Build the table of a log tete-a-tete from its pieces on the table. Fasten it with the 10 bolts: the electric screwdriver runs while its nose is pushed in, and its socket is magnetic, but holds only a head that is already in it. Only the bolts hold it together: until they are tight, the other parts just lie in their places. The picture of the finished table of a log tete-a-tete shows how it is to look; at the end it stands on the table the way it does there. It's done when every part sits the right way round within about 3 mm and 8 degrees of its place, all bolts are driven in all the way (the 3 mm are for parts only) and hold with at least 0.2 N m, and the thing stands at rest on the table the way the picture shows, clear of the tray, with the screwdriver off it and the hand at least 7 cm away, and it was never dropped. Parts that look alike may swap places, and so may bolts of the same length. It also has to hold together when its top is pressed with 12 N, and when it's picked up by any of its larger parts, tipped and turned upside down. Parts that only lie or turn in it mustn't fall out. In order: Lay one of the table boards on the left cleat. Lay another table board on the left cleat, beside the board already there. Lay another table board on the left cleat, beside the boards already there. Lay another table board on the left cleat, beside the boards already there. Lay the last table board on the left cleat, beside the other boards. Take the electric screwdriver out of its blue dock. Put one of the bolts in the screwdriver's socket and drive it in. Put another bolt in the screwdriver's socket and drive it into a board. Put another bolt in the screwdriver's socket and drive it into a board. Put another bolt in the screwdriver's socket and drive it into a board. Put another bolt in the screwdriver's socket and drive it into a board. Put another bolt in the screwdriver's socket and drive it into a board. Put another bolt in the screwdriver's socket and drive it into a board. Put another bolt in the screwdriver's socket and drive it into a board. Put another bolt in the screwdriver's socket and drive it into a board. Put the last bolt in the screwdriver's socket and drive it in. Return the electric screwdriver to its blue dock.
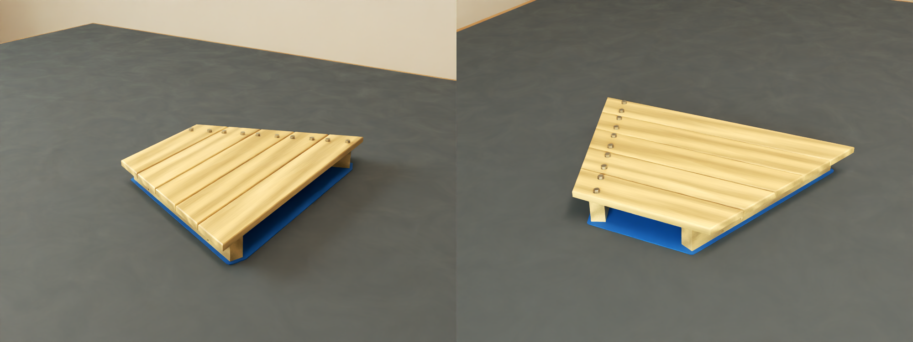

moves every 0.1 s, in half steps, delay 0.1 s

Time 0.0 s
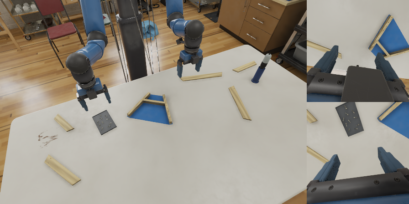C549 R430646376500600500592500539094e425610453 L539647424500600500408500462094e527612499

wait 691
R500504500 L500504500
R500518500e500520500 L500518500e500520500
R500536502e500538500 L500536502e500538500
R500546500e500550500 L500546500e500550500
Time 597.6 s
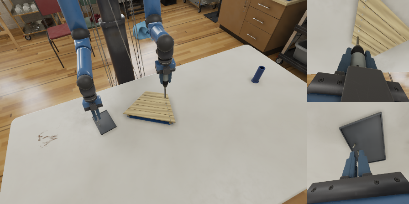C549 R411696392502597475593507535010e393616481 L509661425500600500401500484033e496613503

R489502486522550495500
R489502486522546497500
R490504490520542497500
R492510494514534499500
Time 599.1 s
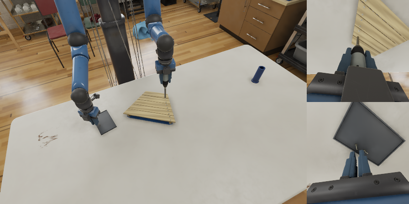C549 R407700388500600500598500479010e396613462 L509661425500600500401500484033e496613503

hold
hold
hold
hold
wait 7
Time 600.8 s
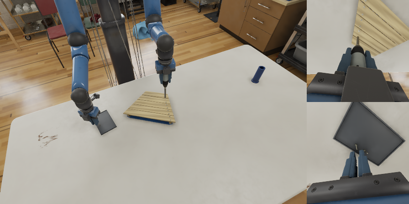C549 R407700388500600500598500479010e396613462 L509661425500600500401500484033e496613503

hold
hold
hold
hold
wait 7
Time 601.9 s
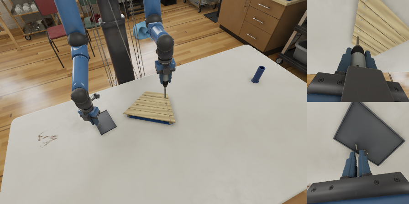C549 R407700388500600500598500479010e396613462 L509661425500600500401500484033e496613503

hold
hold
hold
hold
hold
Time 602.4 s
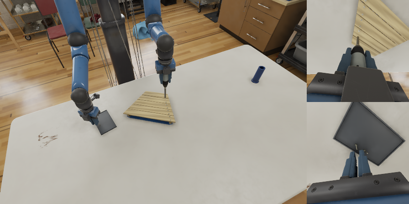C549 R407700388500600500598500479010e396613462 L509661425500600500401500484033e496613503

hold
R500500504 L500500502
R500502510 L498508502
R503506520 L498512502
R507508528500502500500
R507510530 L500502498
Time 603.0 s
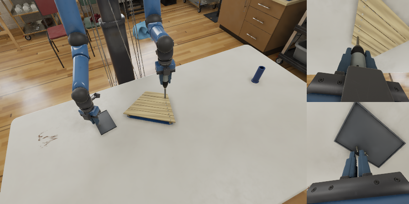C549 R407701390500600500598500479010e396614464 L508662425500600500401500484033e496613503

R505510526
R503510518
R500510508 L500500500
R500510502
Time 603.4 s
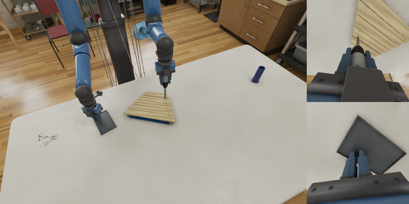C549 R409703395500600500598500478010e395615468 L509663425500600500401500484033e496613503

R500508500
R500506500
hold
R500502502
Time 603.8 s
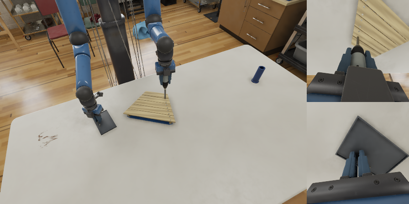C549 R409705395500600500598500478010e395615468 L508663425500600500401500484033e496613503

R500502502500500500490
hold
hold
hold
hold
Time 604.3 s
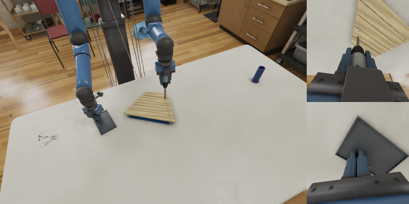C549 R409705396500600500598500478006e395615468 L508663425500600500401500484033e496613503

R500502500
hold
R502500502
R504498506
R508498510
R511498514
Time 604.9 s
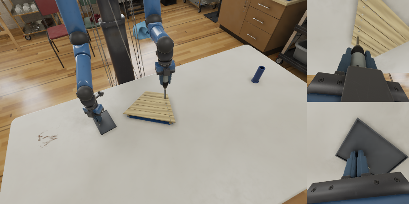C549 R409705396500600500598500478006e395615468 L508663425500600500401500484033e496613503

R513498515
R513500513
R508502510
R504502504500500500515
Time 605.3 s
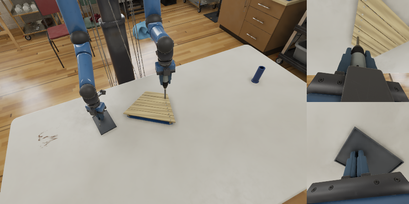C549 R412705399500600500598500478006e395615471 L509663425500600500401500484033e496613503

R502500502500500500506
hold
R500500500
hold
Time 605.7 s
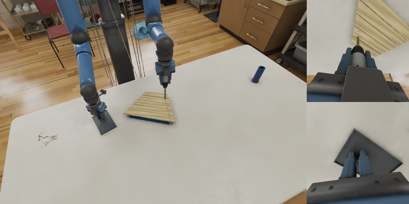C549 R413705400499600500598501479012e395615471 L508663425500600500401500484033e496613503

R500498500
R498494500
R498492500
R500490498
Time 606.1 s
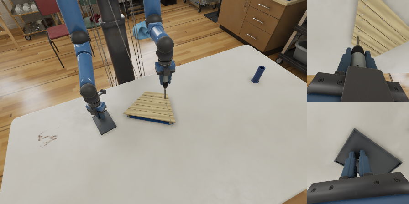C549 R412705400500600500598500479012e395615472 L509663425500600500401500484033e496613503

R500490498
R500490496500500500497
R498490490
R495492484
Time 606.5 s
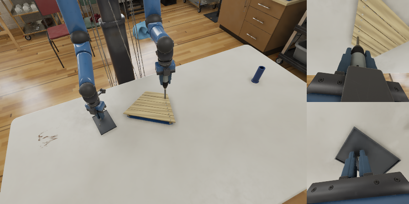C549 R412703399500600500598500479012e395615472 L509663425500600500401500484033e496613503

R495494482500500500506
R495494482
R495494480
R495494480
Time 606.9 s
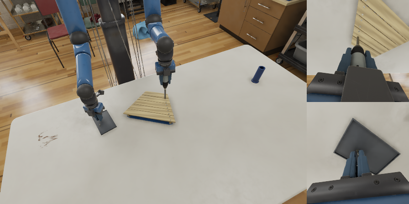C549 R411701395500600500598500479008e396615469 L508663425500600500401500484033e496613503

R497494486
R498496492
hold
hold
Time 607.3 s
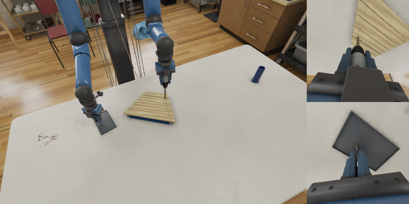C549 R411700392500600500598500478008e396614466 L509663425500600500401500484033e496613503

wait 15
R500500500
R500504502
R502510506500502498500
R502514506
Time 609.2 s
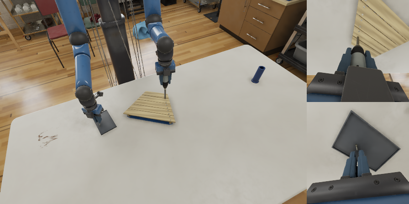C549 R411701392500600500598500478008e396614465 L508663425500600500401500484033e496613503

R500514506
R500510502
R500510502
R500508500
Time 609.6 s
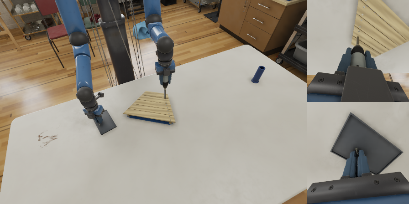C549 R411704393500600500597500478008e396614465 L508663425500600500401500484033e496613503

R500506502
R500504502
R498504502
hold
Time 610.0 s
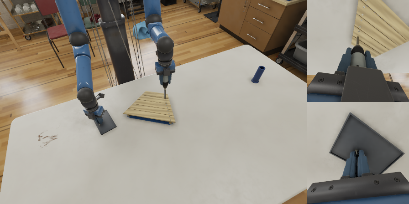C549 R411705393500600500597500478008e396614465 L508663425500600500401500484033e496613503

R500502500500500500492
hold
hold
hold
R500502500500500500500
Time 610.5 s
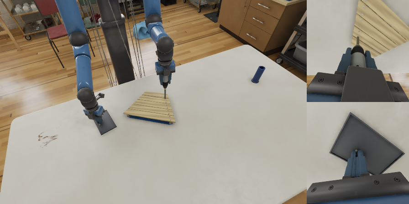C549 R411705393500600500597500478002e396614465 L508663425500600500401500484033e496613503

hold
hold
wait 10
R500498500
R500494500 L500500500
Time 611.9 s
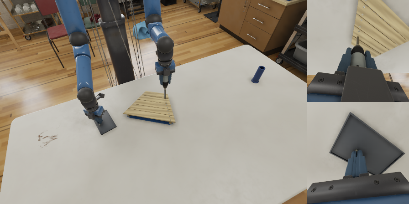C549 R411705393500600500597500478002e396614465 L508663425500600500401500484033e496613503

R500484500498498500500 L500504500
R500476502498496500500 L500506502
R502474504494486500500 L498506502
R504476504490476500500 L498506502
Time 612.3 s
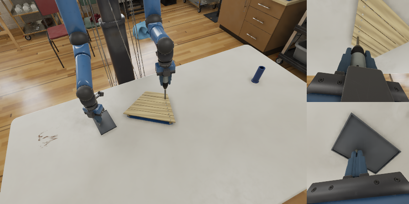C549 R411702393500600498598500481002e396614467 L509664425500600500401500484033e496613503

R506484504486466503500 L500510502
R508492504482456503500 L500512502
R510496504478452503500
R510496506478450505500 L500510502
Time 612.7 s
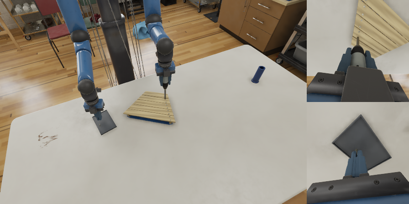C549 R413698394501599486600500510002e394616475 L508665425500600500401500484033e496613503

R510496506478450509500
R512496505476452511500
R512496505476452511500 L500508500
R512496505479452513500
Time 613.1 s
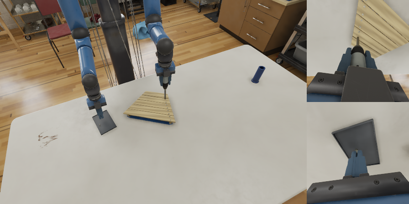C549 R415698396502595470588512545002e392616485 L508665425500600500401500484033e496613503

R510496504479454515500
R510494504477454517500
R510494506477456519500
R510496506477456521500
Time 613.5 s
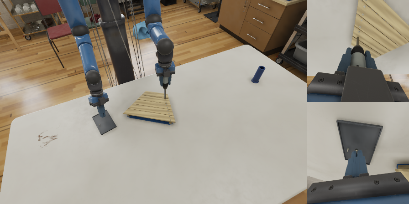C549 R418696397505589455564532570002e389616492 L509665425500600501401500484033e496613503

R510496506475456523500
R510496506475458523500
R510494506475460525500
R510494506475462529500 L498508500
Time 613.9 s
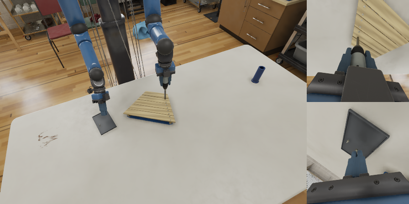C549 R420695398507580441531555578002e386615498 L508665425500600500401500484033e496613503

R510494508477462531500
R510494508475464531500
R510494506475464531500 L500508502
R510494508476466533500
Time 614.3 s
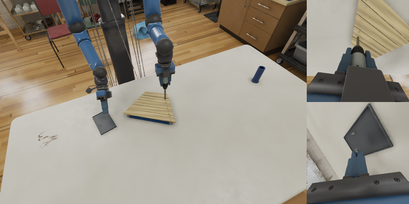C549 R422694400508569428493572569002e382614501 L508665425500600501401500484033e496613503

R510492508476468535500
R510492506474470537500 L500508500
R510494506474472539500 L500510500
R510494506474472539500
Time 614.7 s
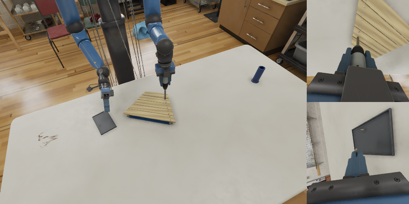C549 R424693402509557418457576548002e379614502 L508665425500600500401500484033e496613503

R510494506474474539500
R510494508474476541500
R510492508474478543500
R510490508474480543500
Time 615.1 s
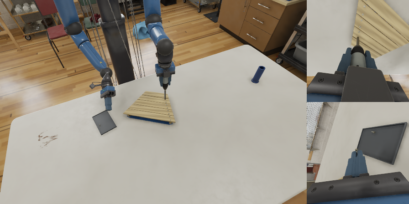C549 R427691404510542410427565522002e378614499 L508665425500600500401500484033e496613503

R510492508474482543500 L500510502
R510492508474484545500
R510492508474486545500
R510494508474488545500
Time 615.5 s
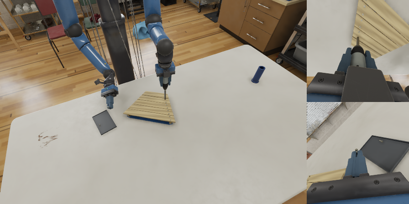C549 R429689406511526404408538500002e379615495 L508666425500600500401500484033e496613503

R510494508476490543500
R508494506478494539500
R506494506483496529500
R504496504489496519500
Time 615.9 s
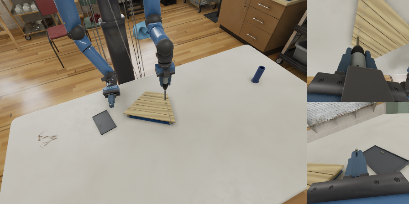C549 R431688408512512401401507489002e384616490 L508666425500600500401500484033e496613503

R502498502494498510500
L500508500
hold
hold
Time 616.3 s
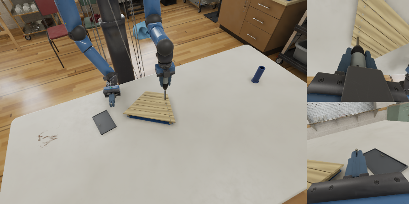C549 R431688408512509401401500488002e385616488 L508666425500600500401500484033e496613503

hold
hold
L500508502
hold
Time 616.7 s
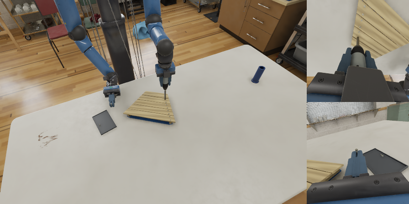C549 R431688408512509401401500488002e385616488 L509666425500600501401500484033e496613503

hold
hold
hold
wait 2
L500498500
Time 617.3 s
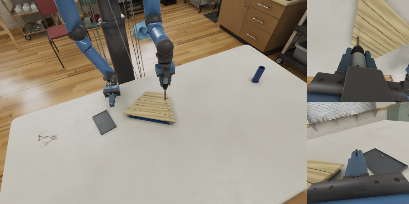C549 R431688408512509401401500488002e385616488 L509666425500600500401500484033e496613503

L500482500
L500482500
L500486500
hold
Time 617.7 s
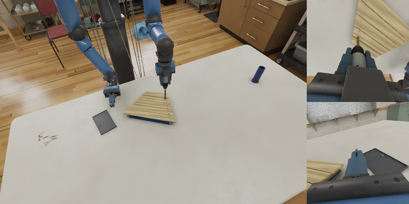C549 R431688408512509401401500488002e385616488 L509664425500600500401500484033e496614503

hold
hold
hold
hold
